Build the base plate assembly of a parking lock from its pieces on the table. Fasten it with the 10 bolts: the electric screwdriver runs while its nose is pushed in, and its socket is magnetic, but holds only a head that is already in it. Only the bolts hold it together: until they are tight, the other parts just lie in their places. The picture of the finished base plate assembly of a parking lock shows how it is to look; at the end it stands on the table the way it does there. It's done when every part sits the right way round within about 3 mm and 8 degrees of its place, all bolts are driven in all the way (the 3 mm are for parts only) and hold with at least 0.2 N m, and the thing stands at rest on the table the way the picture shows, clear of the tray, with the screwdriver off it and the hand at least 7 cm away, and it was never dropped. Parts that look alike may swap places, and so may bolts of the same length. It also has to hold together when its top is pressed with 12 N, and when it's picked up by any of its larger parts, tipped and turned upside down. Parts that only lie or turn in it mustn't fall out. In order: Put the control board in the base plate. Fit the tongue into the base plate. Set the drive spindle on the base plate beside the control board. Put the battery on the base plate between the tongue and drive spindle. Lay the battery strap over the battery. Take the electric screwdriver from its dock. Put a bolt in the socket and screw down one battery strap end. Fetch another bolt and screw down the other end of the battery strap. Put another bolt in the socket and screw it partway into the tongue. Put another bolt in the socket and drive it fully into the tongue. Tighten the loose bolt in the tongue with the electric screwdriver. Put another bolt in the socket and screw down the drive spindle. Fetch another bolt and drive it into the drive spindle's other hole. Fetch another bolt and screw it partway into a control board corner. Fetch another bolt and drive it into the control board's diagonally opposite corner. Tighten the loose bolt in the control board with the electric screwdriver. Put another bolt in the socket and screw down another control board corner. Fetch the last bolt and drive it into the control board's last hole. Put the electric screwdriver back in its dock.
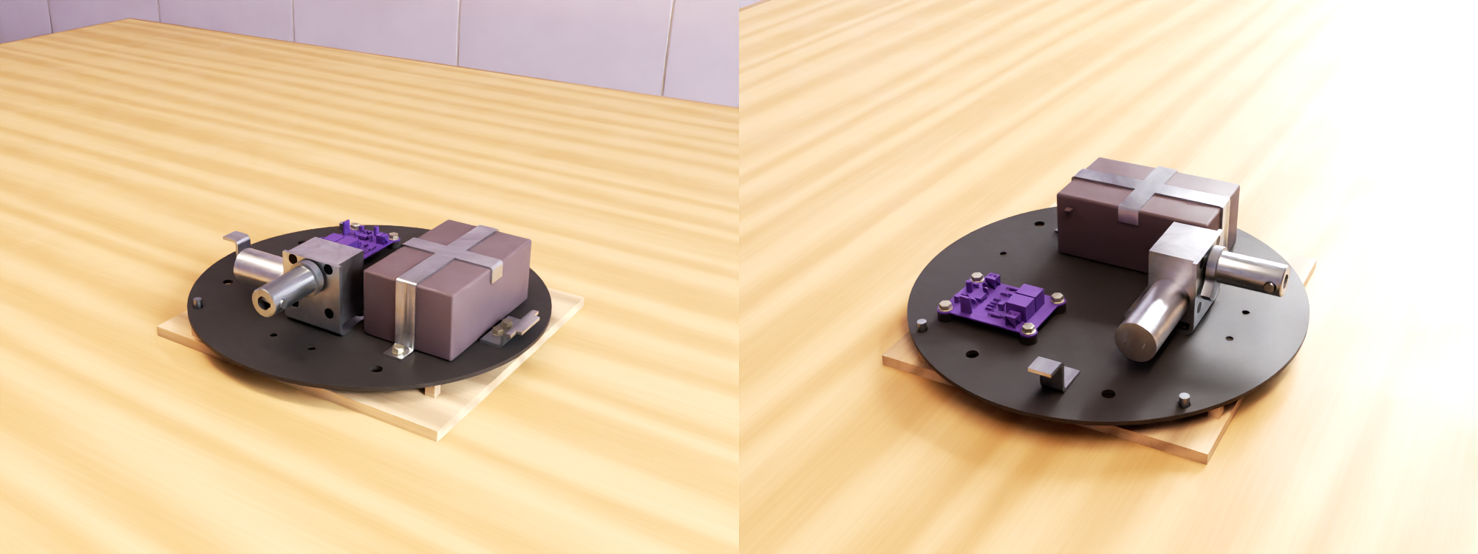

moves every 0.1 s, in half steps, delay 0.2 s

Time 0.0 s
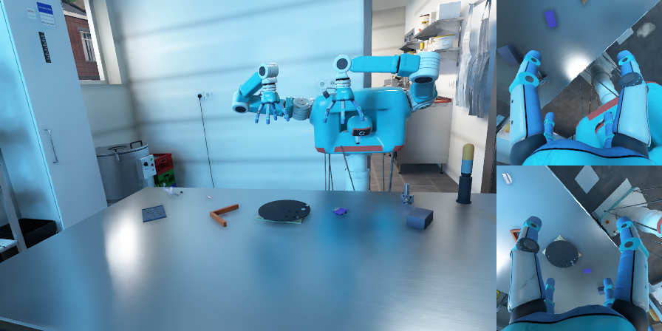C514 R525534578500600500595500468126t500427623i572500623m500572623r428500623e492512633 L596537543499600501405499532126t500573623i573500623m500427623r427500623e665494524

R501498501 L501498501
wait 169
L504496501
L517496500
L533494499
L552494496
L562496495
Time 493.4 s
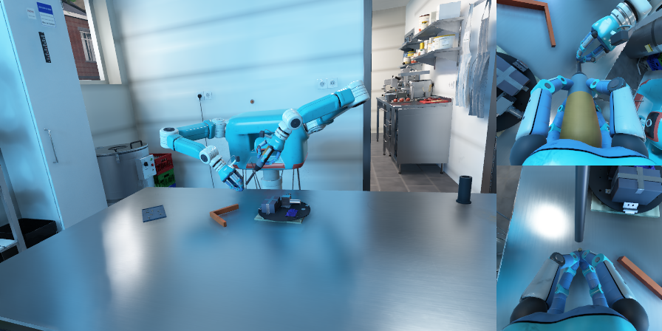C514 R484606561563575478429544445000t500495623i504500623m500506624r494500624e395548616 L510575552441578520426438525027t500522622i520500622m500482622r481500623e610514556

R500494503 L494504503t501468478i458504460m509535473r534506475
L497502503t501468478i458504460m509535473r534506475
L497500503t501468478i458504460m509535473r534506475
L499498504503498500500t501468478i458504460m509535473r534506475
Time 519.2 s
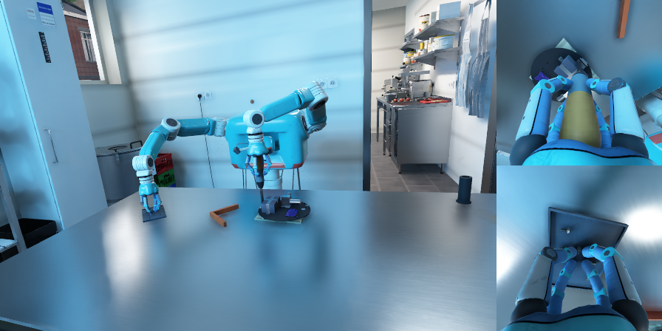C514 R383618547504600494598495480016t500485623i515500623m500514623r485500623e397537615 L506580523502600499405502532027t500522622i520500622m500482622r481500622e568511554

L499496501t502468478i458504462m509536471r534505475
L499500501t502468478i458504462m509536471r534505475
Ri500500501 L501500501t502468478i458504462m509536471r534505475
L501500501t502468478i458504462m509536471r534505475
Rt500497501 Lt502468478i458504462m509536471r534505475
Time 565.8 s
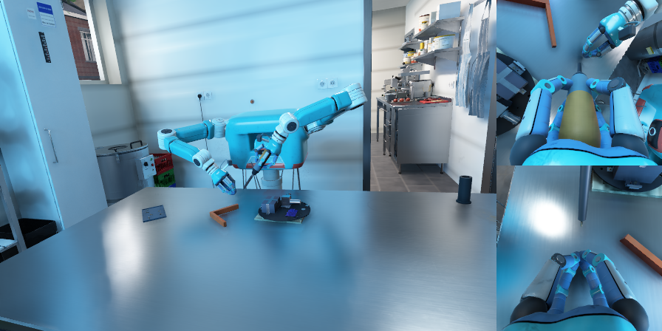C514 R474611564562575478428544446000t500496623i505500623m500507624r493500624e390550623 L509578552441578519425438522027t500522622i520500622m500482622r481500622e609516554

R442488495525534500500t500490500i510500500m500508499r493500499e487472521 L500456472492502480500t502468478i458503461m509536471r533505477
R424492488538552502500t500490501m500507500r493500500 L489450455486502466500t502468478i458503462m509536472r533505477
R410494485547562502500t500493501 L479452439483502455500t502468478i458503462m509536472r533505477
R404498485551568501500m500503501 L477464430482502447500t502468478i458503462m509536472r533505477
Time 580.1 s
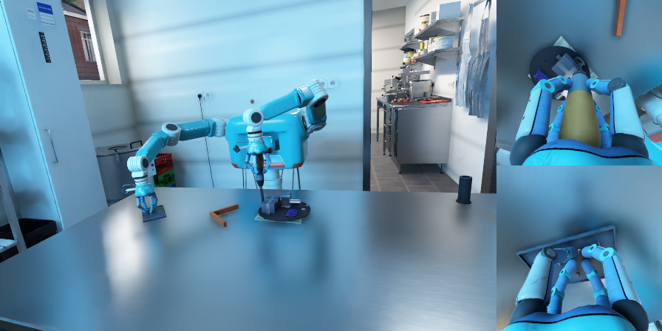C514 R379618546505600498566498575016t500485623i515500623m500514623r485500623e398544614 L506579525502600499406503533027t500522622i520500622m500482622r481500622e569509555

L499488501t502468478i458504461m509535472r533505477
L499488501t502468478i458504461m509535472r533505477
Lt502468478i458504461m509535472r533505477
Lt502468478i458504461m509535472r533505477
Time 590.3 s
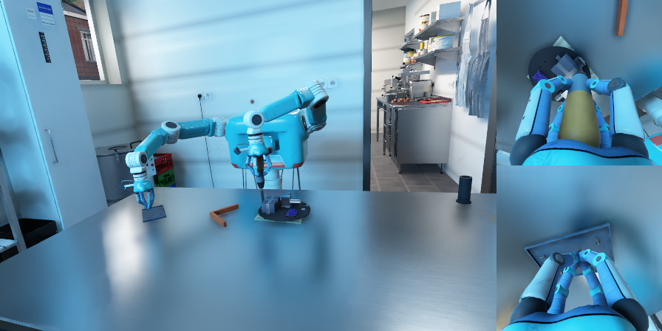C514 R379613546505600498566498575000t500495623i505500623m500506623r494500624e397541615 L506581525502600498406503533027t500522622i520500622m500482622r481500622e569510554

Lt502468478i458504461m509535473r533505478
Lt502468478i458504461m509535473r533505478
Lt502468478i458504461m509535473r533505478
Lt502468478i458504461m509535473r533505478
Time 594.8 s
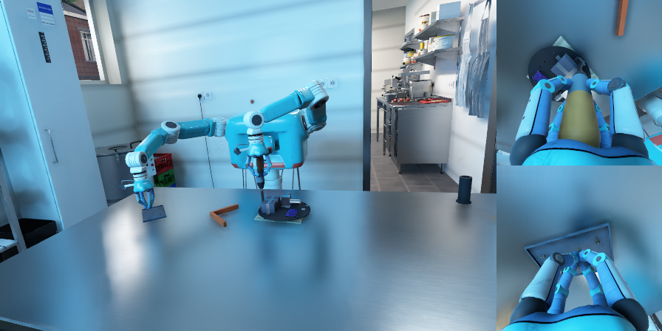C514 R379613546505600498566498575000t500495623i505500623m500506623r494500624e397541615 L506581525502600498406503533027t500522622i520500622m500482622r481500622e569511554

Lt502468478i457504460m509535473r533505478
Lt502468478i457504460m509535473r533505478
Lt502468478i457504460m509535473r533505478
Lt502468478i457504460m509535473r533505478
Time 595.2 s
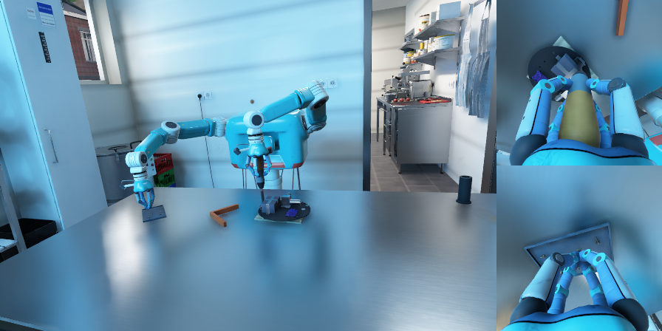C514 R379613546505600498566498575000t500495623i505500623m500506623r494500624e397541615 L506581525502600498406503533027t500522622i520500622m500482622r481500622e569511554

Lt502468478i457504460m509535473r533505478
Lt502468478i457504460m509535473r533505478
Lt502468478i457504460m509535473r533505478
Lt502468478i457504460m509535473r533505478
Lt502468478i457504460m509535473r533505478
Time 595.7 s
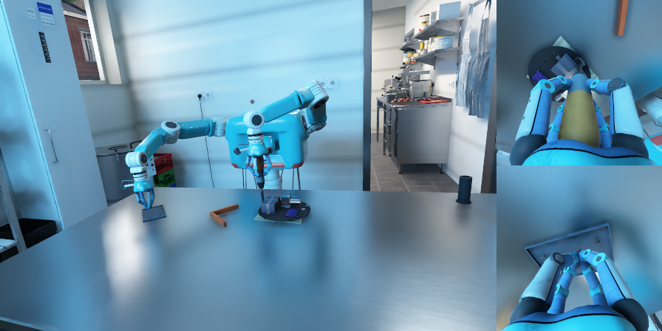C514 R379613546505600498566498575000t500495623i505500623m500506623r494500624e397541615 L506581525502600498406503533027t500522622i520500622m500482622r481500622e569511554

Lt502468478i457504460m509535473r533505478
Lt502468478i457504460m509535473r533505478
Lt502468478i457504460m509535473r533505478
Lt502468478i457504460m509535473r533505478
Lt502468478i457504460m509535473r533505478
R511496503499492499500 Lt502468478i457504460m509535473r533505478
R527496505496482496500e491482511 Lt502468478i457504460m509535473r533505478
R545494506492466494500 L501504501t502468478i457504460m509535473r533505478e497504500
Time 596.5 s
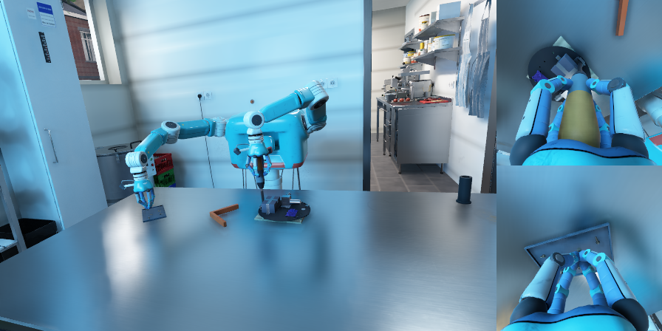C514 R380613546506600498563498578000t500495623i505500623m500506623r494500624e397541615 L506581525502600498406503533027t500522622i520500622m500482622r481500622e569511554

R562494509489452494500 Lt502468478i457504460m509535473r533505478
R578490511486440491500 Lt502468478i457504460m509535473r533505478
R589492516485434490500 Lt502468478i457504460m509535473r533505478
R592490517482432490500 Lt502468478i457504460m509535473r533505478
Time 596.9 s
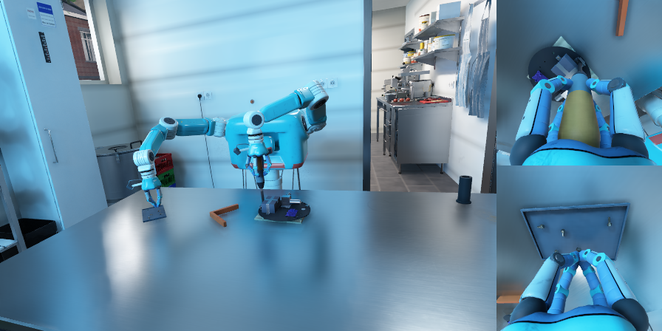C514 R396612548514599493528503596000t500495623i505500623m500506623r494500624e393535620 L506581525502600498406503533027t500522622i520500622m500482622r481500622e569511554

R592492517480430488500 Lt502468478i457504460m509535473r533506478
R592494517479430490500 Lt502468478i457504460m509535473r533506478
R592494514477432491500 L501506501t502468478i457504460m509535473r533506478
R592492514475432494500 Lt502468478i457504460m509535473r533506478
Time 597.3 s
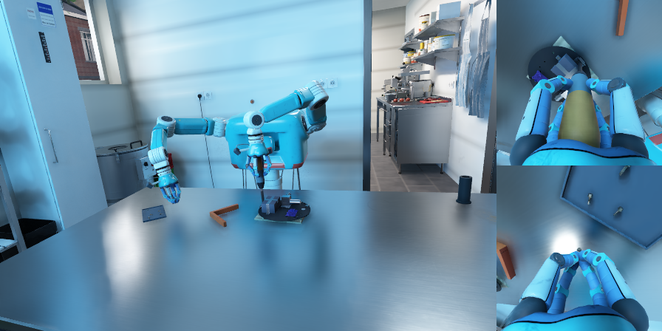C514 R416611552526596488477518595000t500495623i505500623m500506623r494500624e390534625 L506581525502600498406503533027t500522622i520500622m500482622r481500622e569511554

R593494512472432494500 Lt502468478i457504460m509535473r533506478
R590494512470434493500 Lt502468478i457504460m509535473r533506478
R590492512469434494500 Lt502468478i457504460m509535473r533506478
R590492512466436497500 Lt502468478i457504460m509535473r533506478
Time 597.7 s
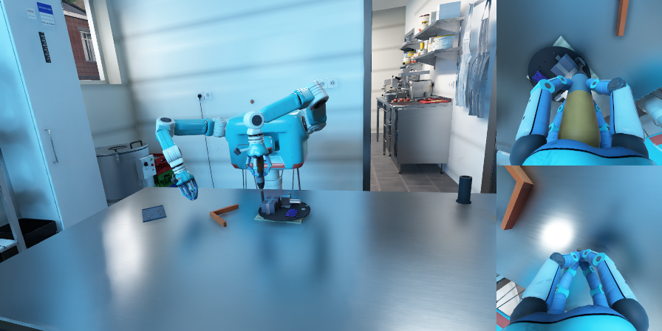C514 R435609554536592485439536571000t500495623i505500623m500506623r494500624e389537626 L506581525502600498406503533027t500522622i520500622m500482622r481500622e569511554

R592492514465438495500 L501504504t502468478i457504460m509535473r533506478
R590494515463438497500 Lt502468478i457504460m509535473r533506478
R590494512462438498500e510516482 L500504503t502468477i457503458m509535473r534505477
R590494512459440498500 Lt502468477i458504460m509536473r534505477
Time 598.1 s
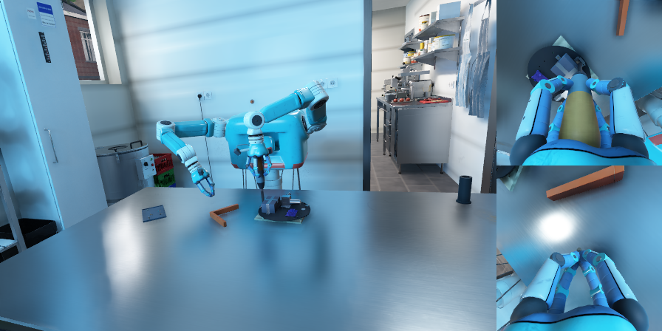C514 R457608558548585481416551516000t500495623i505500623m500506623r494500624e390541624 L506581525502600498405503532027t500522622i520500622m500482622r481500623e569511554

R593492512456442498500 Lt502468478i458504460m509535473r534505477
R585490512459446498500 L501504501t502468478i458504460m509535473r534505477
R572492513465452498500 Lt502468478i458504460m509535473r534505477
R554494509473464498500 Lt502468478i458504460m509535473r534505477
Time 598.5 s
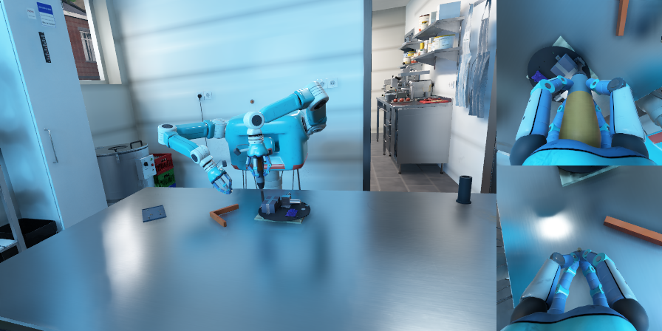C514 R475607560557579478419550469000t500495623i505500623m500506623r494500624e393545619 L506581525502600498405503533027t500522622i520500622m500482622r481500623e569511554

R538494507482476498500 Lt502468478i458504460m509535473r534505477
R523496506490486498500 Lt502468478i458504460m509535473r534505477
Lt502468478i458504460m509535473r534505477
Lt502468478i458504460m509535473r534505477
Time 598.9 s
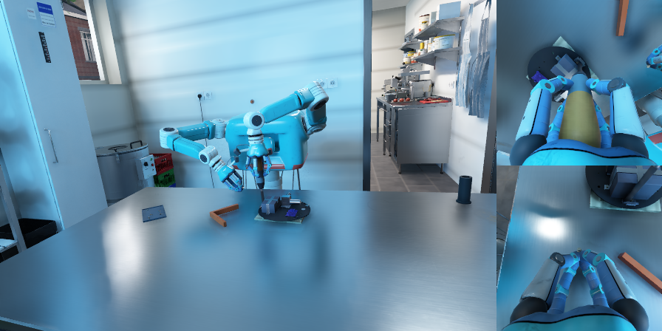C514 R483607562563575479428544446000t500495623i505500623m500506623r494500624e395548616 L506582525502600498406503533027t500522622i520500622m500482622r481500623e569511554

R500496500 Lt502468478i458504460m509535473r534505477
Lt502468478i458504460m509535473r534505477
R500496500499500501500 Lt502468478i458504460m509535473r534505477
Lt502468478i458504460m509535473r534505477
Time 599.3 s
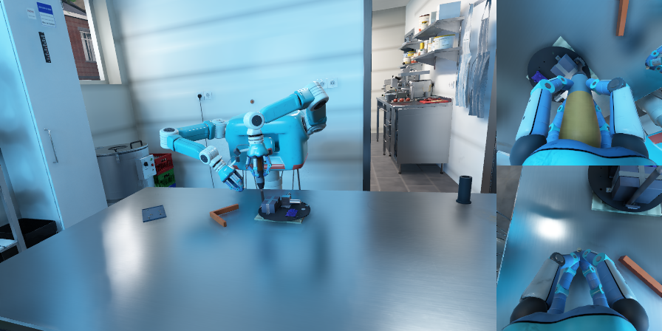C514 R484607562563575479429544446000t500495623i505500623m500506623r494500624e395549616 L506582525502600498406503533027t500522622i520500622m500482622r481500623e569512554

Lt502468478i458504460m509535473r534505477
Lt502468478i458504460m509535473r534505477
Lt502468478i458504460m509536473r534505477
Lt502468478i458504460m509536473r534505477
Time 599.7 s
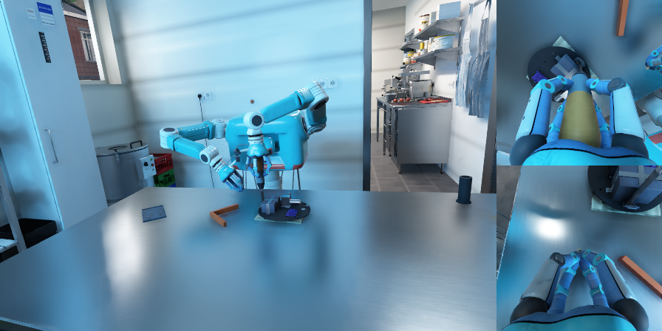C514 R484607562562575478428544446000t500495623i505500623m500506623r494500624e395548616 L506582525502600498406503533027t500522622i520500622m500482622r481500623e569512554

Lt502468478i458504460m509536473r534505477
Lt502468478i458504460m509536473r534505477
L501502501t502468478i458504460m509536473r534505477
L501492501t502468478i458504460m509536473r534505477
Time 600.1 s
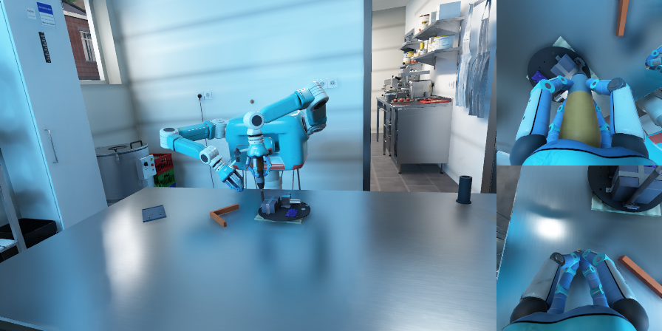C514 R484607562562575478428544446000t500495623i505500623m500506623r494500624e395548616 L506582525502600498406503533027t500522622i520500622m500482622r481500623e569512554

L500484500t502468478i458503460m509536473r534505477
L497478494t502468478i458503460m509536473r534505477
L494474491t502468478i458503459m509536472r534505476
L496484493499500501500t502468478i458503460m509536472r534505476
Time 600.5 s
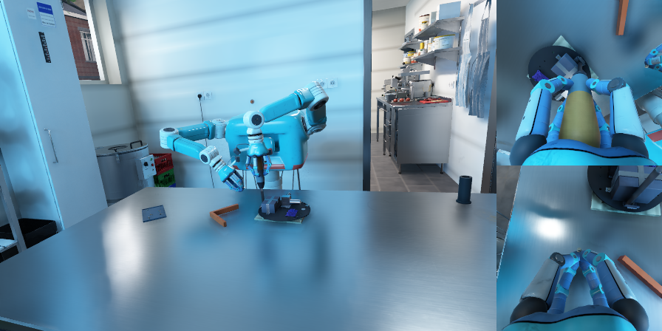C514 R483607562562575478428544446000t500495623i505500623m500506623r494500624e395548616 L506579523502600499406503533027t500522622i520500622m500482622r481500623e569511554

L500496494t502468478i458503460m509536472r534505476
L501498496t502468478i458503460m509536472r534505476
L500496500t502468478i458503460m509536472r534505476
Lt502468478i458503460m509536472r534505476
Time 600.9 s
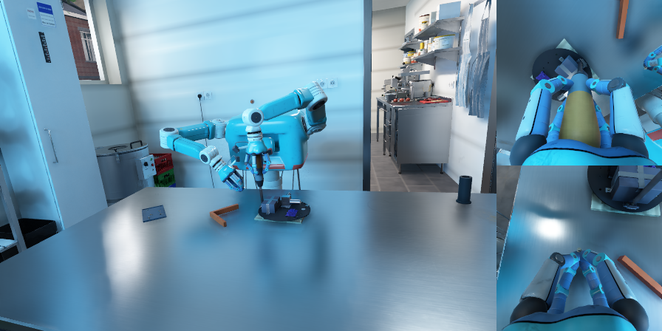C514 R483607562562575478428544446000t500495623i505500623m500506623r494500624e395548616 L505578522502600499406502533027t500522622i520500622m500482622r481500623e568512554

Lt502468478i458503460m509536472r534505476
Lt502468478i458503460m509536472r534505476
Lt501468478i458503460m509536472r534505476
Lt501468478i458503460m509536472r534505476
Lt501468478i458503460m509536472r534505476
Lt501468478i458503460m509536472r534505476
Lt501468478i458503460m509536472r534505476
Lt501468478i458503460m509536472r534505476
Lt501468478i458503460m509536472r534505476
Lt501468478i458503460m509536472r534505476
Lt501468478i458503460m509536472r534505476
Lt501468478i458503460m509536472r534505476
Lt501468478i458503460m509536472r534505476
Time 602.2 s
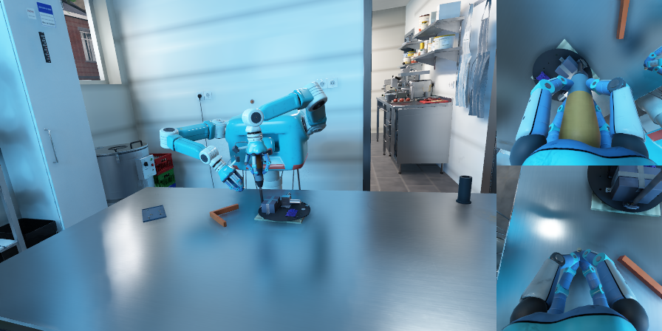C514 R483607562562575478428544446000t500495623i505500623m500506623r494500624e395548616 L505579522502600499406503533027t500522622i520500622m500482622r481500623e568512554

Lt501468478i458503460m509536472r534505476
Lt501468478i458503460m509536472r534505476
Lt501468478i458503460m509536472r534505476
Lt501468478i458503460m509536472r534505475
Lt501468478i458503460m509536472r534505475
Lt501468478i458503460m509536472r534505475
Lt501468478i458503460m509536472r534505475
Lt501468478i458503460m509536472r534505475
Lt501468478i458503460m509536472r534505475
Lt501468478i458503460m509536472r534505475
Lt501468478i458503460m509536472r534505475
Lt501468478i458503460m509536472r534505475
Lt501469478i458503460m509536472r534505475
Lt501469478i458503460m509536472r534505475
Lt501469478i458503460m509536472r534505475
Lt501469479i458503461m509536472r534505476
L503496503t501469479i458503461m509536472r535505476
L504498501t501468479i458503461m509536472r535505476
L503500500t501468478i458503460m509536472r535505475
Lt501469478i458503460m509536472r535505475
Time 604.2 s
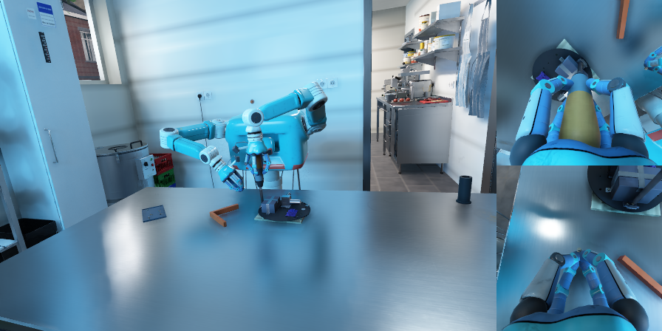C514 R484607562562575478428544446000t500495623i505500623m500506623r494500624e395548616 L506579522502600499406502533027t500522622i520500622m500482622r481500623e568512554

L500498503t501469479i458503461m509536472r535505476
L500498503t501469479i458503461m509536472r535505476
L500500503t501469479i458503461m509536472r535505476
L500502503t501469478i458503460m509536472r535504475
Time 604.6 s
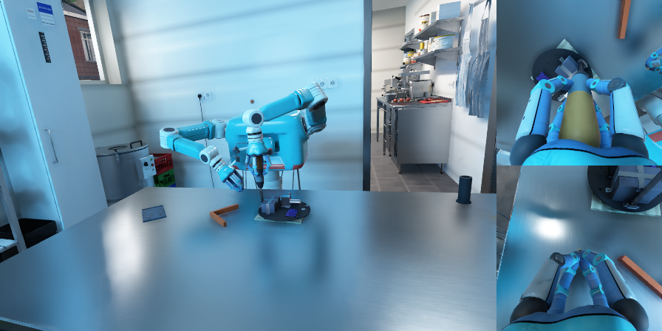C514 R484607562562575478428544446000t500495623i505500623m500506623r494500624e395548616 L505580522502600499406502533027t500522622i520500622m500482622r481500623e568512554

L500504503t501469479i458503461m509536472r535504476
L503508503t501469479i458503461m509536472r535504476
L503510503t501469479i458503461m509536472r535504476
Lt501469479i458503461m509536472r535504475
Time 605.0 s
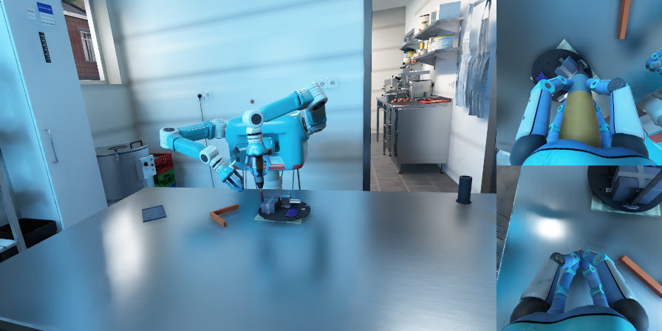C514 R483607562562575478428544446000t500495623i505500623m500506623r494500624e395548616 L505580522502600498406502533027t500522622i520500622m500482622r481500623e568512554

Lt501469479i458503461m509536472r535504475
L504506501t501469479i458503461m509536472r535504475
L503508500t501469479i458503461m509536472r535504476
Lt501469479i458503461m509536472r535504475
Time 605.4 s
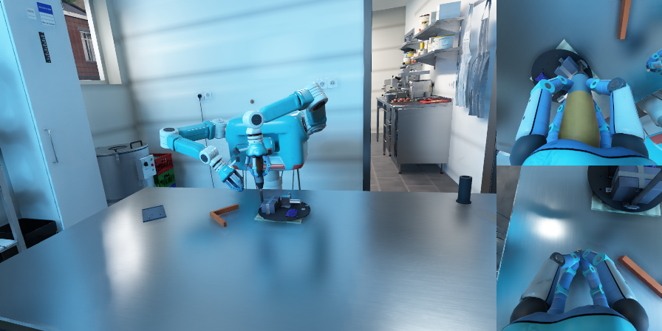C514 R483607562562575478428544446000t500495623i505500623m500506623r494500624e395548616 L506581522502600498406502533027t500522622i520500622m500482622r481500623e568513554

Lt501469479i458503461m509536472r535504475
Lt501469479i458503461m509536472r535504475
Lt501469479i458503461m509536472r535504475
Lt501469479i458503461m509536472r535504475
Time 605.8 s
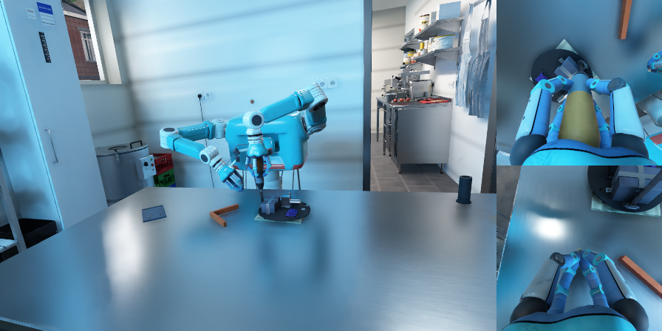C514 R484607562562575478428544446000t500495623i505500623m500506623r494500624e395548616 L506581522502600498406502533027t500522622i520500622m500482622r481500623e568513554

Lt501469479i458503461m509536472r535504475
Lt501469479i458503461m509536472r535504475
Lt501469479i458503461m509536472r535504475
L503504503t501469479i458503461m509536472r535504475
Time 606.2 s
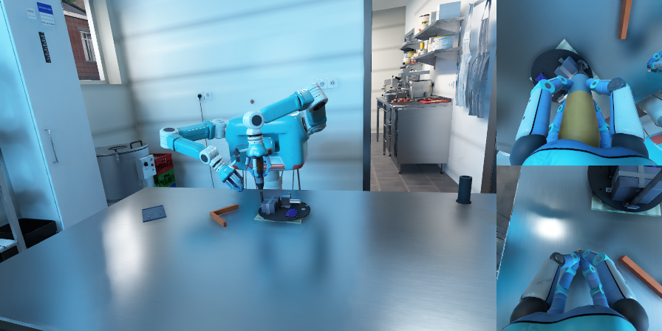C514 R484607562562575478428544446000t500495623i505500623m500506623r494500624e395548616 L506581522502600498406502533027t500522622i520500622m500482622r481500623e568513554

Lt501469479i458503461m509536472r535504475
Lt501469479i458503461m509536472r535504475
Lt501469479i458503461m509536472r535504475
L500506503t501469479i458503461m509536472r535504475
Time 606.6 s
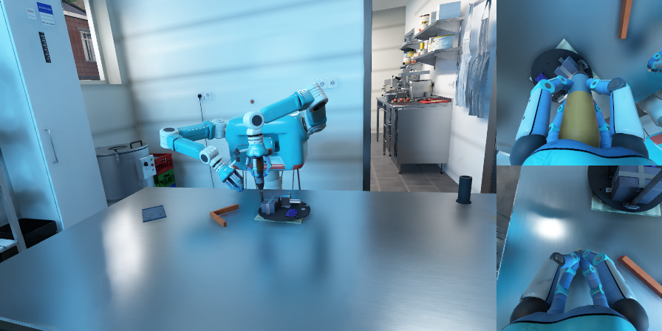C514 R484607562562575478428544446000t500495623i505500623m500506623r494500624e395548616 L506581522502600498406502533027t500522622i520500622m500482622r481500623e568513554

Lt501469479i458503461m509536472r535504475
Lt501469479i458503461m509536472r535504475
Lt501469479i458503461m509536472r535504475
L501504501t501469479i458503461m509536472r535504475
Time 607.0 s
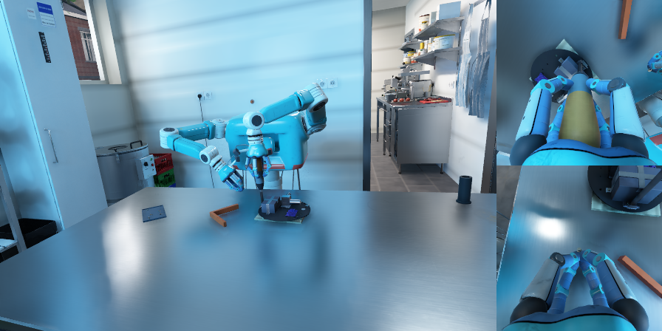C514 R483607562562575478428544446000t500495623i505500623m500506623r494500624e395548616 L505581522502600498406502533027t500522622i520500622m500482622r481500623e568513554

Lt501469479i458503461m509536472r535504475
Lt501469479i458503461m509536472r535504475
Lt501469479i458503461m509536472r535504475
L501504501t501468477i457503458m509536472r535504475
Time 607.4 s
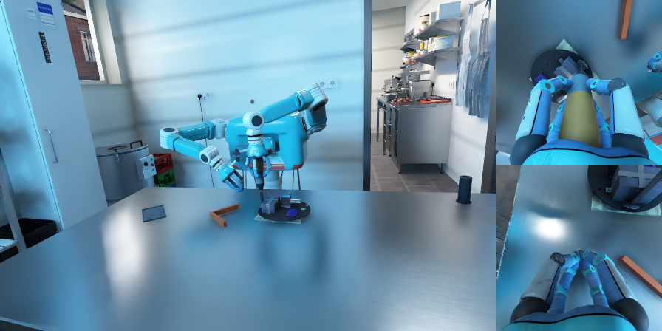C514 R484607562562575478428544446000t500495623i505500623m500506623r494500624e395548616 L506582522502600498405502532027t500522622i520500622m500482622r481500623e568513554

Lt501468477i457503460m509537471r535504474
Lt501469478i458503460m509537471r535504474
Lt501469479i458503461m509537471r535504474
Lt501469479i458503460m509537471r535504474
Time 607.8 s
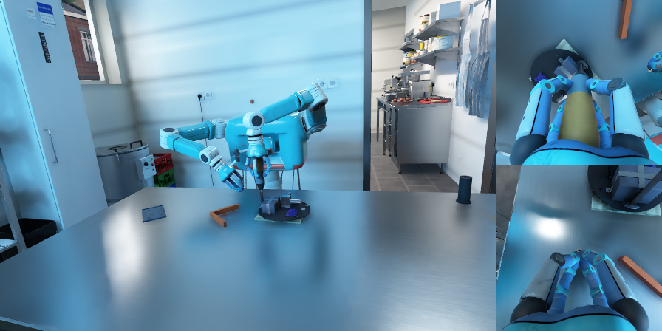C514 R484607562562575478428544446000t500495623i505500623m500506623r494500624e395548616 L506582522502600498405502533027t500522621i520500622m500481622r481500623e568513554

Lt501469479i458503460m509537471r535504474
Lt501469479i458503460m509537471r535504474
Lt501469479i458503461m509537471r535504474
Lt501469479i458503461m509537471r535504474
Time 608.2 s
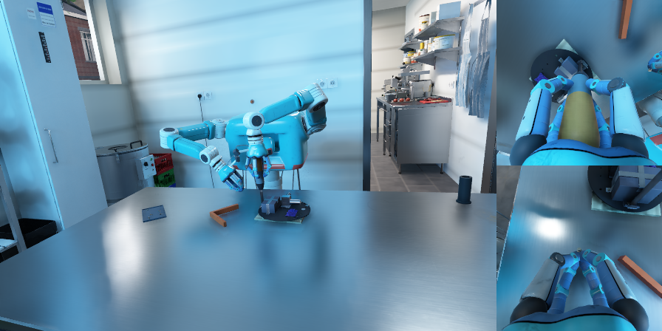C514 R484607562562575478428544446000t500495623i505500623m500506623r494500624e395548616 L506582522502600498406502533027t500522621i520500622m500481622r481500622e568513554

Lt501469479i458503461m509537471r535504474
Lt501469479i458503460m508537471r535504474
Lt501469479i458503460m508537471r535504474
Lt501469479i458503461m508537471r535504474
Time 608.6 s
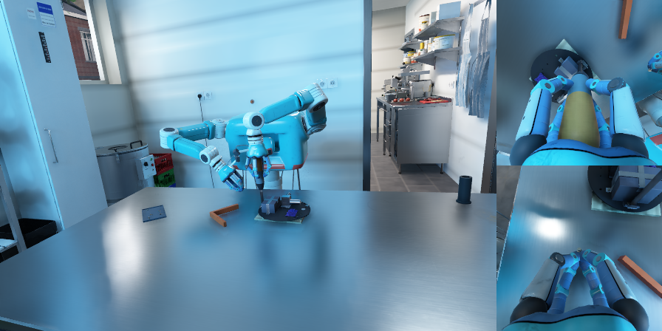C514 R484607562562575478428544446000t500495623i505500623m500506623r494500624e395548616 L506582522502600498406502533027t500522621i520500622m500481622r481500622e568513554

Lt501469479i458503461m508537471r535504474
Lt501469479i458503461m508537471r535504474
Lt501469479i458503460m508537470r535504474
Lt501469479i458503460m508537470r535504474
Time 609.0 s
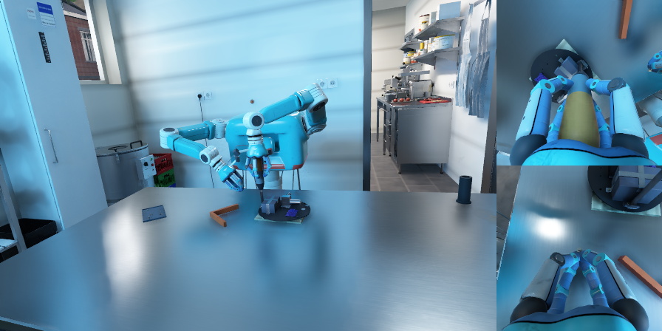C514 R484607562562575478428544446000t500495623i505500623m500506623r494500624e395548616 L506582522502600498406502533027t500522621i520500622m500481622r481500622e568513554

Lt501469479i458503461m508537471r535504474
Lt501469479i458503461m508537470r536504474
Lt501469479i458503461m508537471r536504474
Lt501469479i458503460m508537470r536504474
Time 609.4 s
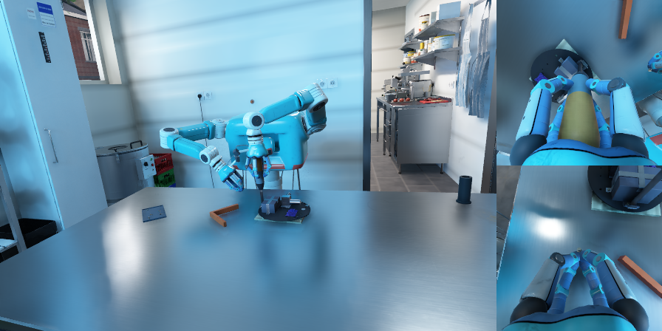C514 R484607562562575478428544446000t500495623i505500623m500506623r494500624e395548616 L506582522502600498406502533027t500522621i520500622m500481622r481500622e568513554

Lt501469480i458503461m508537471r536504474
Lt501469479i458503461m508537470r536504474
Lt501469479i458503461m508537470r536503474
Lt501469479i458503461m508537470r536503474
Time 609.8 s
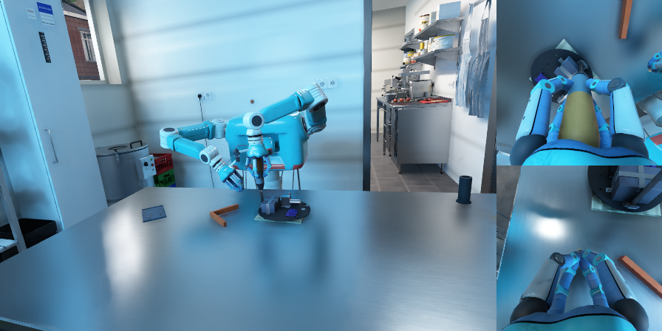C514 R484607562562575478428544446000t500495623i505500623m500506623r494500624e395548616 L506582522502600498406502533027t500522622i520500622m500481622r481500622e568513554

Lt501469480i458502461m508537471r536503474
Lt501469480i458502461m508537471r536503474
Lt501469479i458502461m508537470r536503474
Lt501469479i458502461m508537470r536503474
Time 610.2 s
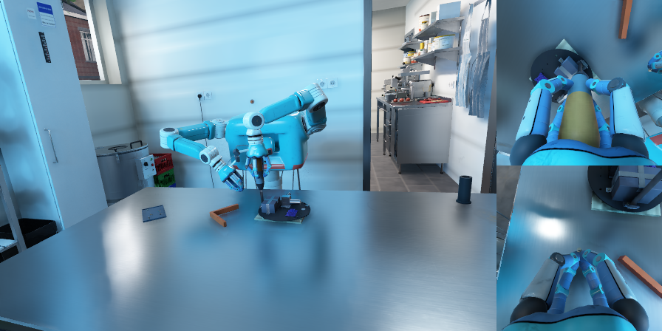C514 R484607562562575478428544446000t500495623i505500623m500506623r494500624e395548616 L506582522502600498406502533027t500522622i520500622m500481622r481500622e568513554

Lt501469479i458502461m508537470r536503474
Lt501469479i458502461m508537470r536503474
Lt501469480i458502461m508537470r536503474
Lt501469480i458502461m508537470r536503474
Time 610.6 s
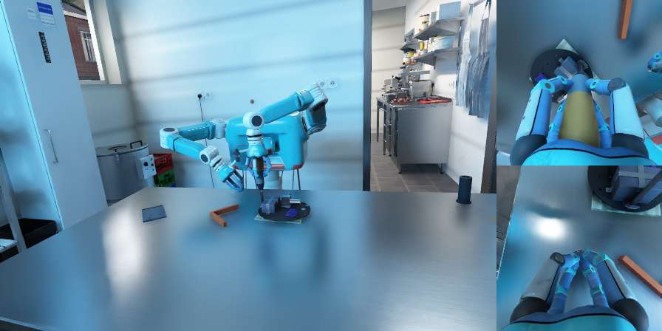C514 R484607562562575478428544446000t500495623i505500623m500506623r494500624e395548616 L506582522502600498406502533027t500522622i520500622m500481622r481500622e568513554

Lt501469480i458502461m508537470r536503474
Lt501469479i458502461m508537470r536503474
L501504501t501469479i458502461m508537470r536503474
Lt501469479i458502461m508537470r536503474
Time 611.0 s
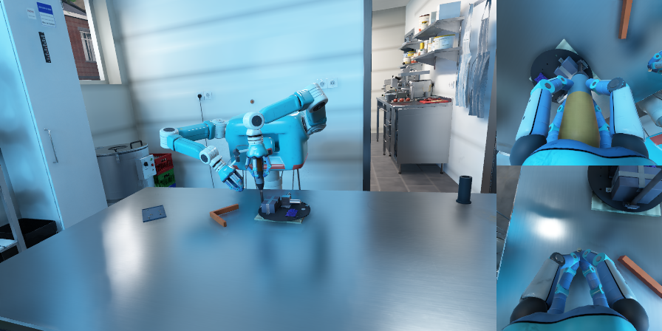C514 R484607562562575478428544446000t500495623i505500623m500506623r494500624e395548616 L506582522502600498406502533027t500522622i520500622m500481622r481500622e568513554

Lt501469480i458502461m508537470r536503474
Lt501469480i458502461m508537470r536503474
Lt501469480i458502461m508538470r536503474
Lt501469480i458502461m508538470r536503474
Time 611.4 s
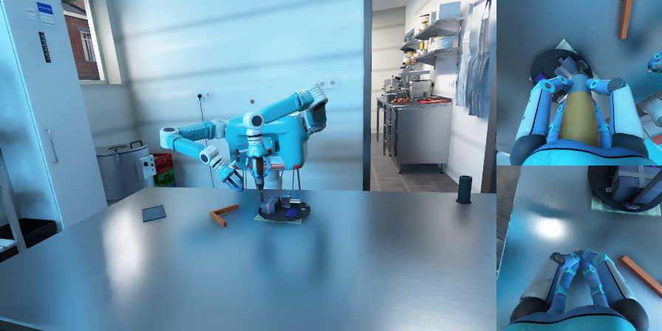C514 R484607562562575478428544446000t500495623i505500623m500506623r494500624e395548616 L506582522502600498406502533027t500522622i520500622m500481622r481500622e568513554

Lt501469480i458502461m508538470r536503474
Lt501469479i458502461m508538470r536503473
Lt501469479i458502461m508538470r536503473
Lt501469479i458502461m508538469r536503473
